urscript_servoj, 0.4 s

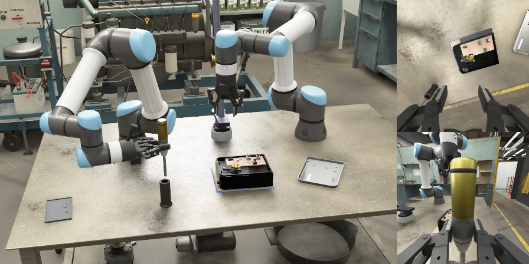R joints -28 24 96 31 39 1, 533 -309 250, -18 98 -1, 98 18 0, 33. L joints 40 13 80 93 89 20, 424 -59 318, 0 -1 -100, 34 94 -1, 58. Camera 2127 -376 1045, -90 11 -43, 14 99 -3
servoj([-0.4911, 0.4228, 1.6781, 0.5412, 0.6736, 0.0162]) # right
rq_move(156) # right
servoj([0.6909, 0.2195, 1.4016, 1.6263, 1.5590, 0.3483]) # left
rq_move(83) # left

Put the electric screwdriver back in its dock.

servoj([-0.4943, 0.4289, 1.6898, 0.5590, 0.6683, 0.0162]) # right
rq_move(185) # right
servoj([0.5984, 0.0850, 1.6864, 1.7709, 1.5653, 0.2141]) # left
rq_move(206) # left
